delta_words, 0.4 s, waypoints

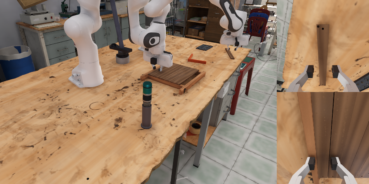R 120 514 1191, 2 100 3, 77 0 -63, 33. L 737 502 1551, 0 100 0, -98 0 19, 38. Camera 560, 0 50 87, 100 0 0

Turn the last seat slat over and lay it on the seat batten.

R right 0 L right 4 down 8 away 17
